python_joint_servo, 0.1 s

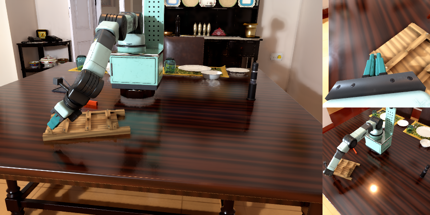R joints -3 84 -4 41 -41 73 -61, 619 -168 60, -15 -69 -71, -99 16 5, 6. Camera 1436 313 429, -94 -12 -33, -13 99 1
arm.servo_j([-0.048, 1.475, -0.074, 0.722, -0.717, 1.267, -1.057])
arm.gripper.move(0.006)

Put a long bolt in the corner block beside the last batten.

arm.servo_j([-0.048, 1.481, -0.074, 0.715, -0.716, 1.267, -1.057])
arm.gripper.move(0.000)
